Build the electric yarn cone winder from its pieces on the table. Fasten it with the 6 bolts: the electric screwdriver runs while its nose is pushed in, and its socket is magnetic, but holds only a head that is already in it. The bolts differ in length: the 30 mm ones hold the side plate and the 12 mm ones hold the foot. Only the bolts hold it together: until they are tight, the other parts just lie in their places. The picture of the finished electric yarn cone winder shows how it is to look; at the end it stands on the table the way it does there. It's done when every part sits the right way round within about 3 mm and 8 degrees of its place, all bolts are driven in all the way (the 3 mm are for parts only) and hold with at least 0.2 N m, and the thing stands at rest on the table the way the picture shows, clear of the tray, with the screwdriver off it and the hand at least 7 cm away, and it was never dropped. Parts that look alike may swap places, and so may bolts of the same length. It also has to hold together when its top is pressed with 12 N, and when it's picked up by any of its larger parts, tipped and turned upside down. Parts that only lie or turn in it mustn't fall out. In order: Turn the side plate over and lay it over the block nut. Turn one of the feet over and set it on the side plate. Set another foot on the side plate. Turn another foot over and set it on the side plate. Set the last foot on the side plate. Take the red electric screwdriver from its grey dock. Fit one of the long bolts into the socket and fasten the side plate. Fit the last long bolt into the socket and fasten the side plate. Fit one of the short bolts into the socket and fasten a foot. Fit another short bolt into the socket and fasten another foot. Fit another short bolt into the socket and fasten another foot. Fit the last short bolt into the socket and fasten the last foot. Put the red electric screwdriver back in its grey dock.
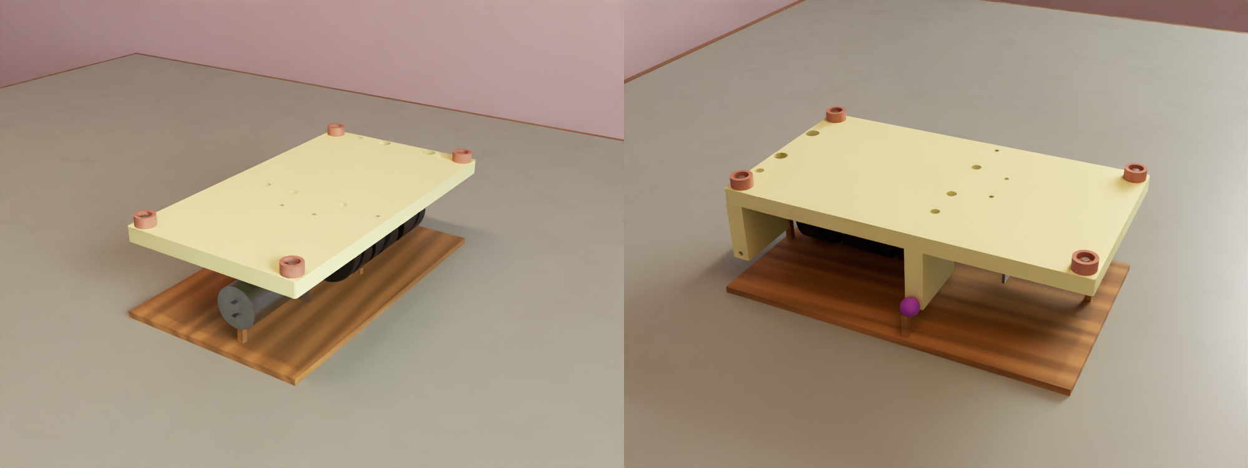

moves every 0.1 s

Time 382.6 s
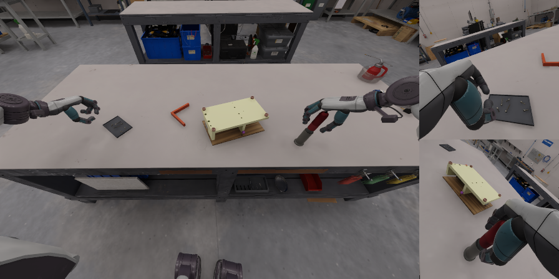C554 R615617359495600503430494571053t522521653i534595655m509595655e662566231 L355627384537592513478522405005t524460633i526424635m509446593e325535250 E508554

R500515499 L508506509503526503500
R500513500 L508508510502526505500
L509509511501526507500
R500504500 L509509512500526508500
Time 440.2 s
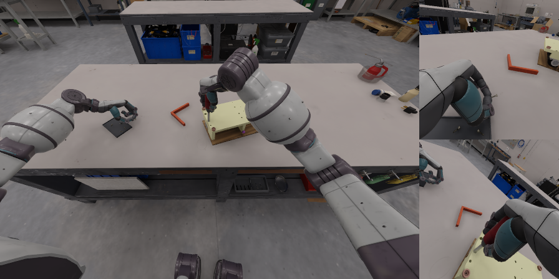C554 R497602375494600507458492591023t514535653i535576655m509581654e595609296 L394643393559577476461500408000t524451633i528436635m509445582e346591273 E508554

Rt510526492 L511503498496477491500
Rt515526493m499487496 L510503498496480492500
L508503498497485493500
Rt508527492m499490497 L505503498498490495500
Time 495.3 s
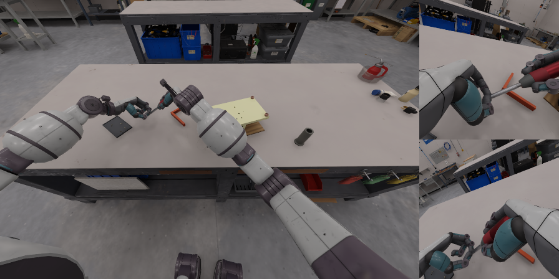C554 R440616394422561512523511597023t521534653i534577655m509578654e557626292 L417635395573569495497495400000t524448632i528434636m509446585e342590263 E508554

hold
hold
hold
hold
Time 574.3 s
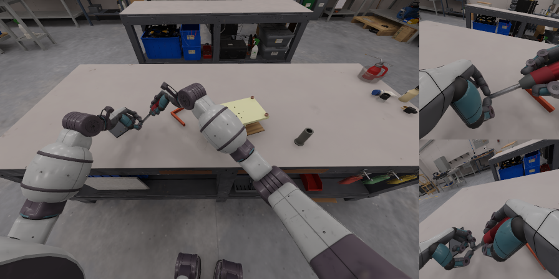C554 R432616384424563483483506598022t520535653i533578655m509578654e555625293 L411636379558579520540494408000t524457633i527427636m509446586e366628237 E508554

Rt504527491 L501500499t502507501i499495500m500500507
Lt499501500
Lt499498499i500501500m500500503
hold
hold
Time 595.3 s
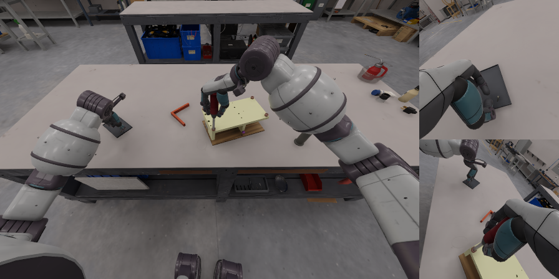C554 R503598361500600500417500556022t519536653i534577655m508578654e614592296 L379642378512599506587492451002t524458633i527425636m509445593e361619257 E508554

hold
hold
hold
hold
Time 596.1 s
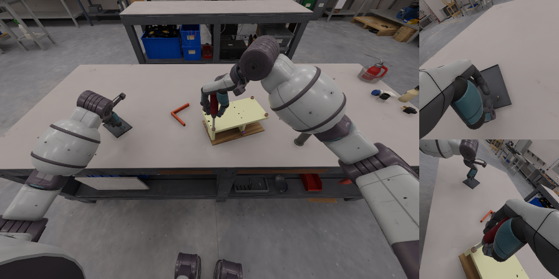C554 R503598361500600500417500556022t519536653i534577655m508578654e613592296 L379642378512599506587492451002t524458633i527425636m509445593e361619257 E508554

hold
hold
hold
R500504500
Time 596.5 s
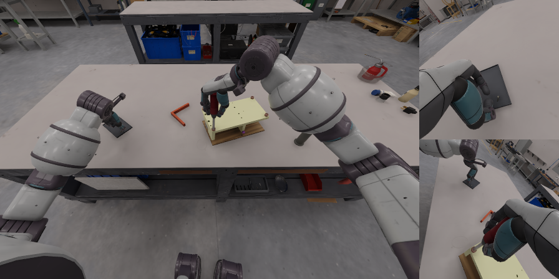C554 R503598361500600500417500556022t519536653i534577655m508578654e613592296 L379642378512599506587492451002t524458633i527425636m509445593e361619257 E508554

hold
hold
hold
hold
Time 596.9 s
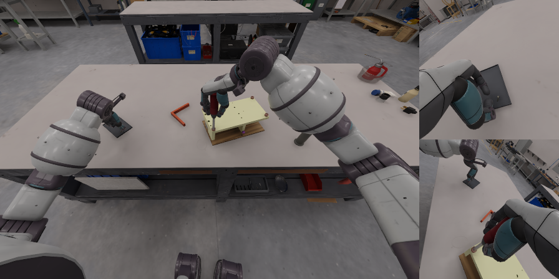C554 R503599361500600500417500556022t519536653i534577655m508578654e613593296 L379642378512599506587492451002t524458633i527425636m509445593e361619257 E508554

hold
hold
R501504500
hold
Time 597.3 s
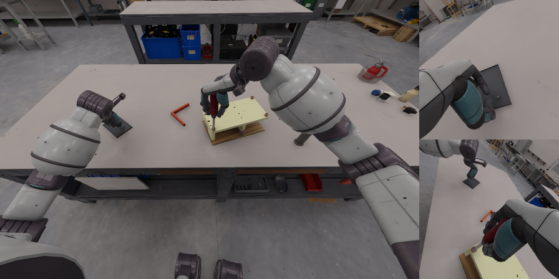C554 R503599361500600500417500556022t519536653i534577655m508578654e613593296 L379642378512599506587492451002t524458633i527425636m509445593e361619257 E508554

hold
hold
R500504499
hold
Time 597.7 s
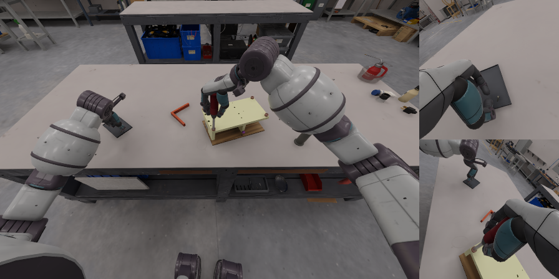C554 R503599361500600500417500556022t519536653i534577655m508578654e613593296 L379642378512599506587492451002t524458633i527425636m509445593e361619257 E508554

hold
R501504500
Ri498485495
hold
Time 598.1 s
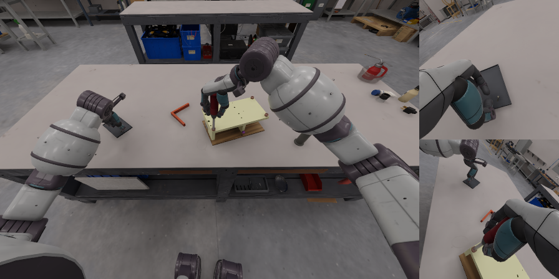C554 R503599361500600500417500556022t519536653i534577655m508578654e614593296 L379642378512599506587492451002t524458633i527425636m509445593e361619257 E508554

Rt505526492
R500504500
Ri497486495
Rt512526492m500489496
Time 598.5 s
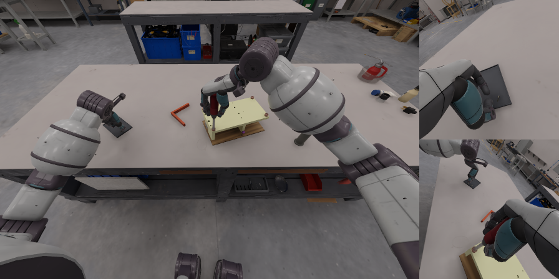C554 R503599361500600500417500555021t517535653i534576654m509578654e613593296 L379642379512599506587492451002t524458633i527425636m509445593e361619257 E508554

R501504500m500490497
Rm500491497
Rm500492497
hold
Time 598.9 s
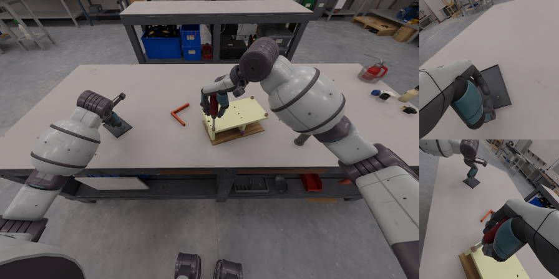C554 R503599361500600500417500556021t519536653i534577654m509578654e613593296 L379642378512599506587492451002t524458633i527425636m509445593e361619257 E508554

R500504500
hold
hold
hold
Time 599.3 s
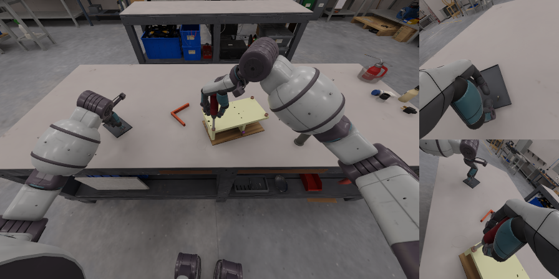C554 R503599361500600500417500556021t519536653i534577654m509578654e613593296 L379642378512599506587492451002t524458633i527425636m509445593e361619257 E508554

hold
hold
hold
hold
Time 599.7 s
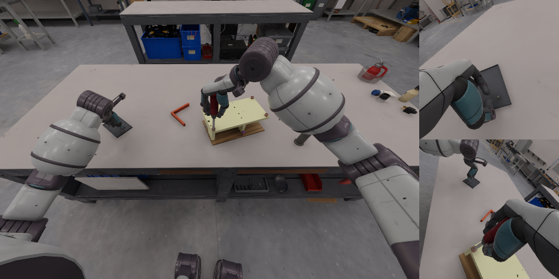C554 R503599361500600500417500556021t519536653i534577654m509578654e613593296 L379642378512599506587492451002t524458633i527425636m509445593e361619257 E508554

hold
hold
Rt507527492
hold
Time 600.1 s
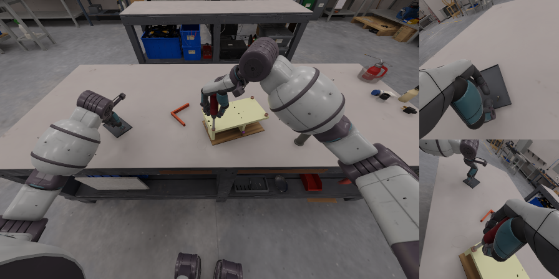C554 R503599361500600500417500556021t520536653i534577654m509578654e613593296 L379642378512599506587492451002t524458633i527425636m509445593e361619257 E508554

hold
hold
Ri497485495
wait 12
Rt507527491
hold
hold
hold
hold
hold
hold
hold
hold
hold
hold
hold
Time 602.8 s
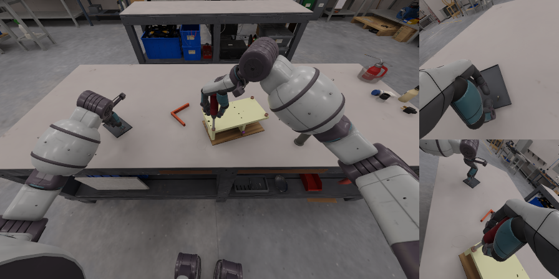C554 R503599361500600500417500556021t520536653i534577655m509578654e613593296 L379642378512599506587492451002t524458633i527425636m509445593e361619257 E508554

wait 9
Rm500491496
hold
hold
hold
R500504499
hold
hold
hold
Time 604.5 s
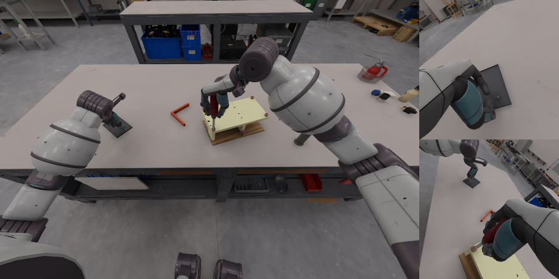C554 R503599361500600500417500556021t520536653i534577655m509578654e613593296 L379642378512599506587492451002t524458633i527425636m509445593e361619257 E508554

hold
hold
hold
hold
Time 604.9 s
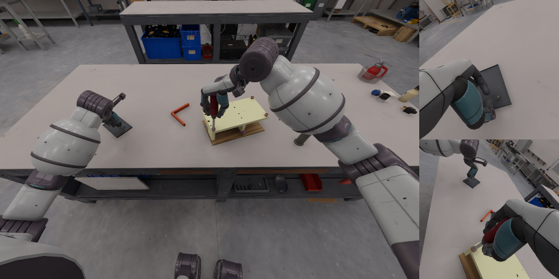C554 R503599361500600500417500556021t520536653i534577655m509578654e613593296 L379642378512599506587492451002t524458633i527425636m509445593e361619257 E508554

Rt507527491
hold
hold
hold
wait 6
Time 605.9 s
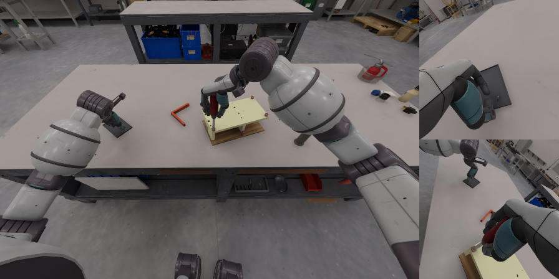C554 R503599361500600500417500556021t520536653i534577655m509578654e613593296 L379642378512599506587492451002t524458633i527425636m509445593e361619257 E508554

hold
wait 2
L501503502500499500500
L503505504
L505509507500498500500
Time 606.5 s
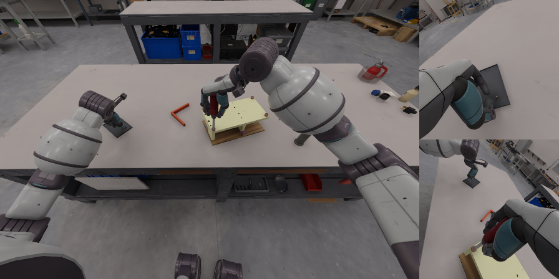C554 R503599361500600500417500556021t520536653i534577655m509578654e613593296 L379643380512599506587492452002t524458633i527425636m509445593e361619257 E508554

L505512509500498500500
L504514508
L502513505500499501500
L502511502
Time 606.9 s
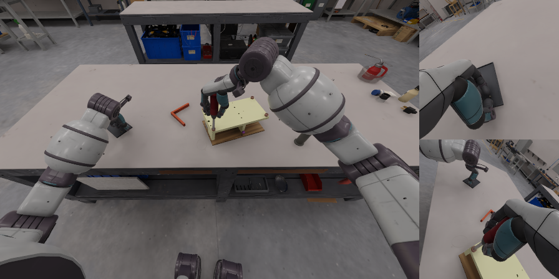C554 R503599361500600500417500556021t520536653i534577655m509577654e613593296 L381649382511599506588493454002t524458633i527425636m509445593e364621259 E508554

L501509500
hold
hold
R500505500 L500502500
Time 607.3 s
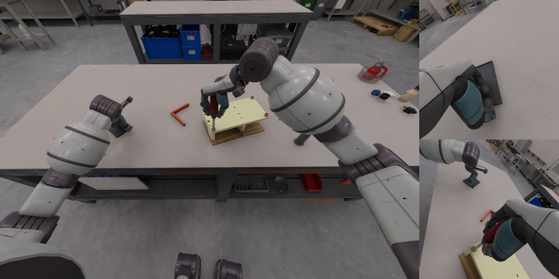C554 R503599361500600500417500556021t520536653i534577655m509577654e613593296 L381650382511599506589493454002t525458633i527425636m509445593e365622259 E508554

hold
Lt499501501
hold
L499502501
L497502502
L494502503
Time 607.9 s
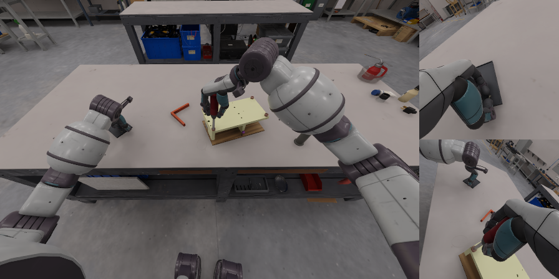C554 R503599361500600500417500556021t520536653i534577655m509578654e613593296 L381650382511599506589493454002t524458633i527425636m509445593e365622259 E508554

L492502504
L492501505
L493500504
L496501503
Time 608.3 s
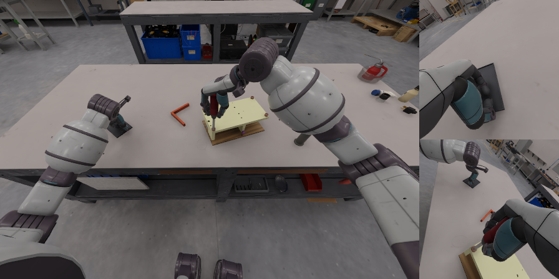C554 R503599361500600500417500556021t521536653i534577655m509577654e613593296 L378650384511599506589493454003t524459634i527426635m509445593e364621260 E508554

R500504499 L498501501
Li499499500
hold
hold
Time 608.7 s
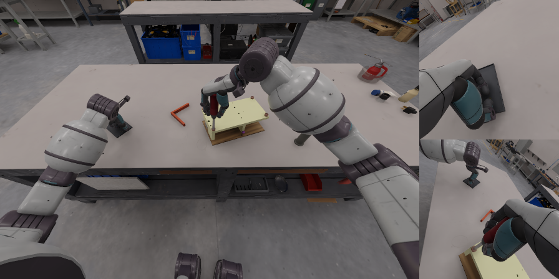C554 R503599361500600500417500556021t521536653i534577655m509577654e613593296 L377650384511599506589493454003t524459634i527426635m509445593e364621260 E508554

Li499499500e513512500
hold
Li500499500
hold
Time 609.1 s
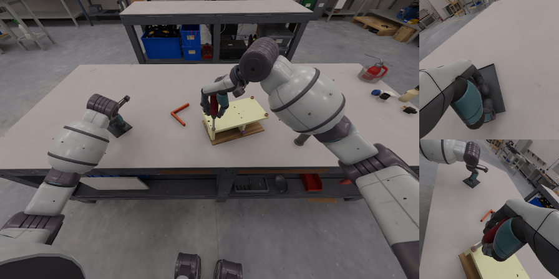C554 R503599361500600500417500556021t521536653i534577655m509577654e613593296 L377650384511599506589493454003t524459634i527425635m509445593e367624260 E508554

Lt500499499i500500501
Rm499492497
hold
hold
hold
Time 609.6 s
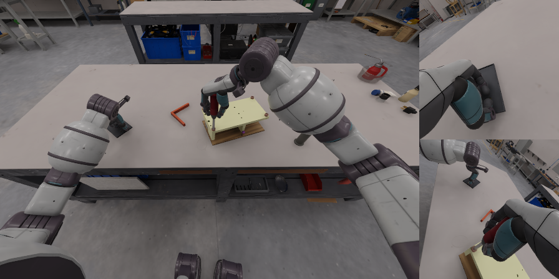C554 R503599361500600500417500556021t521536653i534577655m508577654e613593296 L377650384511599506589493454002t524458633i527425635m509445593e367624260 E508554

Li500500499
hold
hold
hold
Li500500501
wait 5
Rt506526492
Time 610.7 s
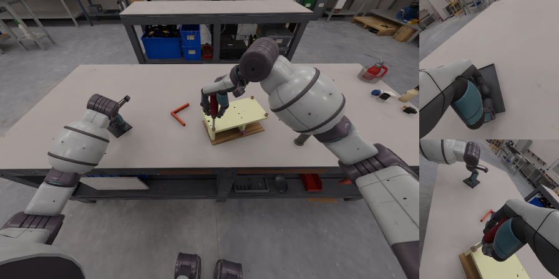C554 R503599361500600500417500556021t521536653i534577655m508577654e613593296 L377650384511599506589493454002t524458633i527425635m509445593e367624260 E508554

Li499500500
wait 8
Rt505526492
hold
hold
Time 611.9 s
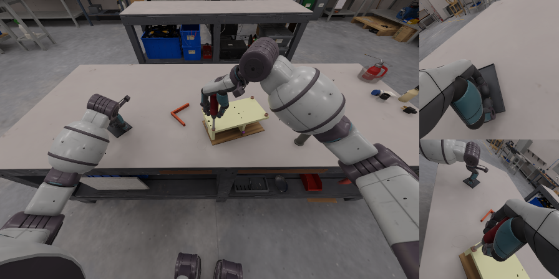C554 R503599361500600500417500556021t520536653i534577655m508577654e613593296 L377650384511599506589493454002t524458633i527425635m509446593e367624260 E508554

Li499499500
hold
hold
hold
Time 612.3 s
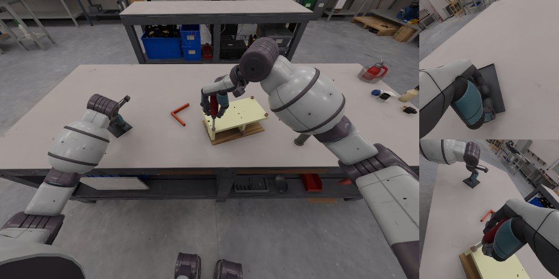C554 R503599361500600500417500556021t520536653i534577655m508577654e613593296 L377650384511599506589493454002t524458633i527425635m509445593e367624260 E508554

Li499500501
hold
hold
L500500501
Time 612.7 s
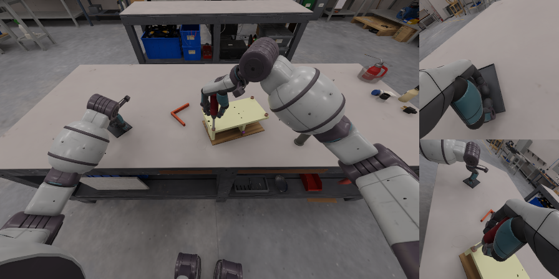C554 R503599361500600500417500556021t520536653i534577655m508577654e613593296 L377650384511599506589493454002t524458633i527425636m509446593e367624260 E508554

R500501500 L500495501
R500497500 L500489500500499499500
R500489499 L500482498497496497500i500500499
R500482499 L500479494493492494500
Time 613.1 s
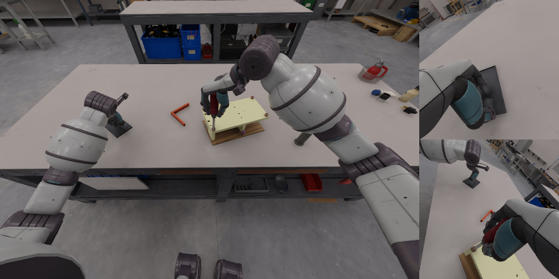C554 R503598361500600500417500556022t520536653i534577655m508578654e613592296 L377646383513599506589491456002t524458633i526425636m509446593e368623261 E508554

R500478499 L501479491492486494500
R500483500499500500500 L501484487492481495500
R499490500 L502489488495481499500e508500514
Rt504527491 L503492491499485503500e484483506
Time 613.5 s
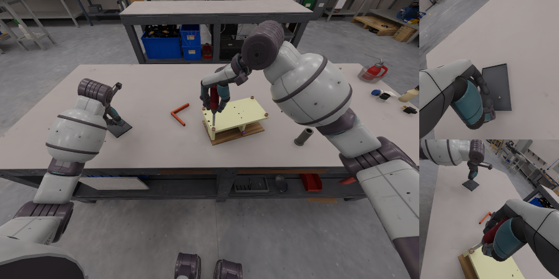C554 R503591361500600499417501556022t521536653i534577655m508577654e613589299 L378639379519598501596482478002t524458633i527425635m509446593e371624268 E508554

L503494492501488506500e457460502
L502495490502488507500e446443503
L502494489503486508500e448434508
L503493490504486509500e456430514
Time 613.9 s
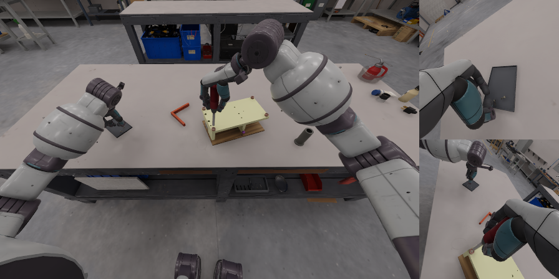C554 R503591361500600499417501556021t520536653i534577655m508577654e613589299 L379637376508599507600492495002t524458633i527425635m509446593e354604270 E508554

L502495491503488507500e468439516
L500496493502491505500e479453513
Rm501492497 L499498495501495502500e489473508
R500499500
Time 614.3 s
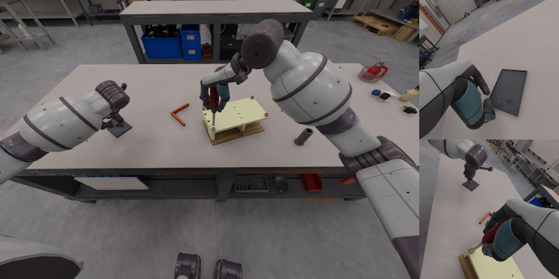C554 R503591361500600499417501556022t520536653i534577655m509577654e612589299 L379635373497599512600502509002t524458633i527425635m509446593e344585275 E508554

hold
hold
hold
hold
hold
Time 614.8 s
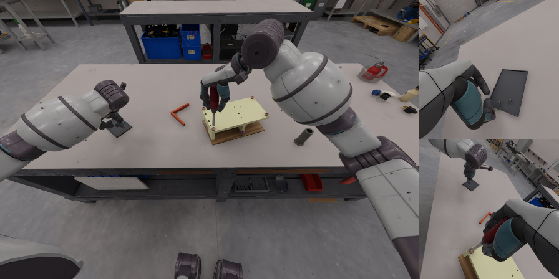C554 R503591361500600499417501556022t520536653i534577655m510578654e612589299 L379635373498599511600501509002t524458633i527425635m509446593e344584275 E508554

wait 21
Ri497485495 L500501500t500499500i500501500
L499504502
L499508505t501497499i501503499m500500498
L500514509500501500500t501495498i501505498m500501496
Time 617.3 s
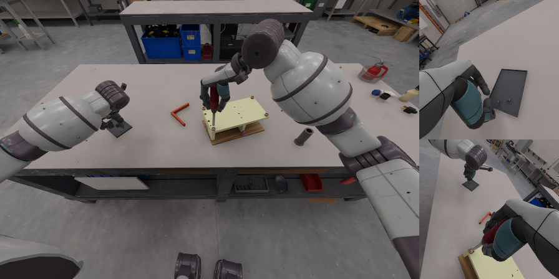C554 R503591361500600499417501556022t520536653i534577655m510578654e612589299 L379637374498599511600501509001t524457633i527426635m509446593e344585275 E508554

L501518512500502500500t501494497i501506497
L500520514500502500500t501495498m500500496
L499519515500502501500t499502502i499498502m500500503
L500517512t499504503m500500503
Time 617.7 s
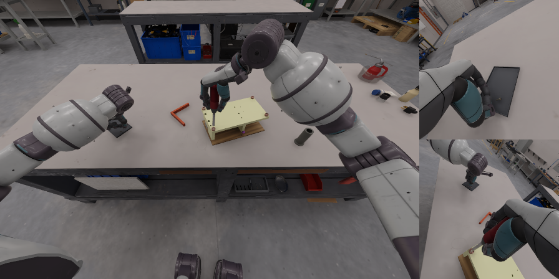C554 R503591361500600499417501556022t520536653i534577655m510578654e612589299 L379644379498599510600501506000t525452631i528431633m509446589e348589278 E508554

L500515509m500500503e505504504
L500512504500501500500m500499502
L500510502
hold
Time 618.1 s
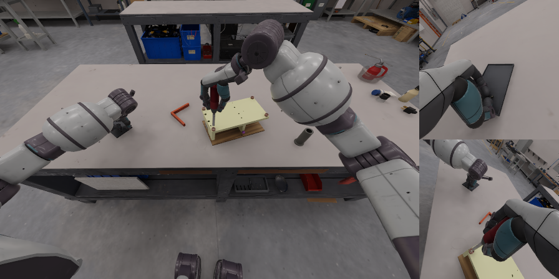C554 R503591361500600499417501556022t520536653i534577655m510578654e613589299 L379650382498599510600501505000t524456633i527428635m509446593e349591279 E508554

L500502500501500500500
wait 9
Lt500501501
hold
hold
hold
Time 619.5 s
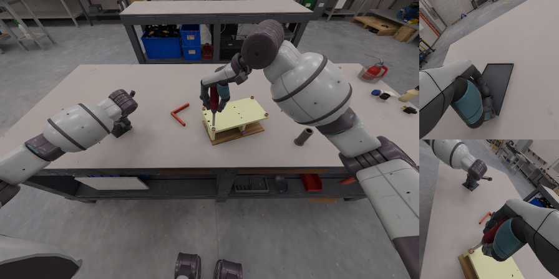C554 R503591361500600499417501556022t520536653i534577655m510578654e613589299 L379650382498599511600501505000t525456633i527428635m509445593e349591279 E508554

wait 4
Lt501501500
hold
hold
Rm499491496
Lt500501501
hold
hold
Lt499501501
hold
hold
hold
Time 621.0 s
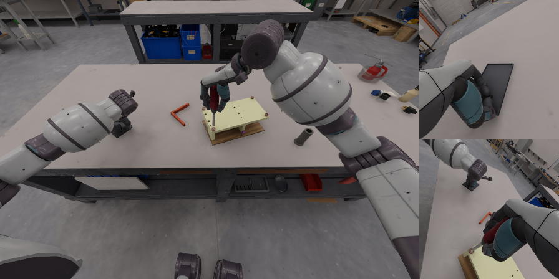C554 R503591361500600499417501556022t520536653i534577655m509577654e612589299 L379650382498599511600501505000t524456633i527428635m509445593e349591279 E508554

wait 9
Lt499500500
hold
hold
Lt499500501
hold
hold
Lt500499500i500502500
Ri497486495 Lt501495500i501505500
hold
Li500505500
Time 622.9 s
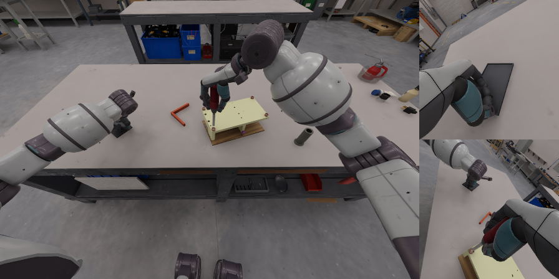C554 R503591361500600499417501556022t520536653i534578655m509577654e613589299 L379650382498599511600501505000t524451633i528432635m509445593e349591279 E508554

Lt500501500i499500500
Rt504526491 Lt500499499i500502499m500500499
Lt500496498i501504498m500501496
Lt500494497i501506497
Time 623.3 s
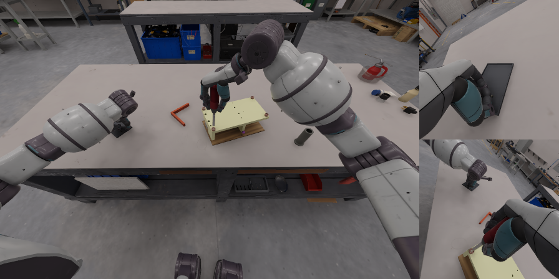C554 R503591361500600499417501556022t520536653i533578655m509577654e613589299 L379650382498599511600501505000t524450633i528434635m509446591e349591279 E508554

Lm500500496
Lt500498499i500502499m500500496
Lt501498499m500500496
Lm500500496
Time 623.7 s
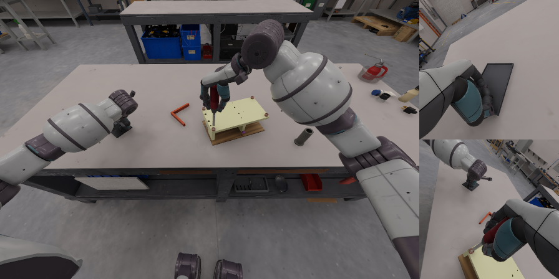C554 R503591361500600499417501556022t520536653i533578655m509577654e613589299 L379650382498599511600501505000t524450633i528434635m509446586e349591279 E508554

hold
Rt503526491 Le521542488
hold
L500501497
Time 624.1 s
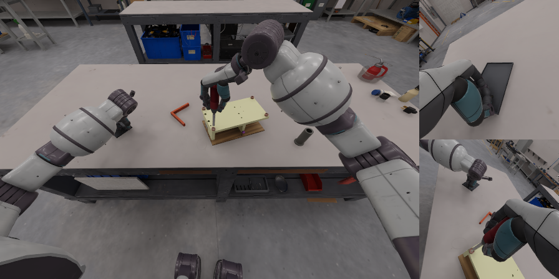C554 R503591361500600499417501556022t520536653i533578655m509577654e612589299 L379650382499599511600501505000t524450632i528434635m509446584e354602276 E508554

Rt503526492 L500492500m500499499
Ri498486496 L505491500501504499500m500499498
L509489503503509497500
L511491504504512495500m500500498
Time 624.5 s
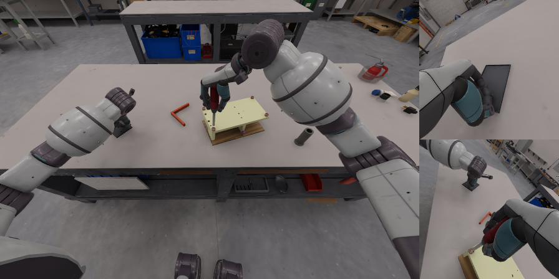C554 R503591361500600499417501556022t520535653i534577655m509577654e612589299 L381647383502599513600499497000t524450632i528434635m509445582e353600275 E508554

L511492505505513494500
L512495505505513494500
L513496505505514494500
L513496505504514493500m500500501
